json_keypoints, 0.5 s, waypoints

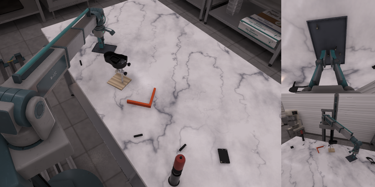R 615 602 26, 0 0 -100, -79 -61 0, 11. Base. Camera 141 -568 972, 36 54 -76, 83 -56 0
{"arm": {"points": [614.5, 601.6, 146.4, 626.7, 611.3, 26.4, 602.6, 592.6, 26.4]}, "base": [0.0, 0.0, 0.000]}

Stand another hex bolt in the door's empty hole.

{"arm": {"points": [615.2, 604.2, 135.8, 625.6, 612.7, 15.6, 602.4, 592.9, 16.1]}, "base": [0.0, 0.2, 0.000]}
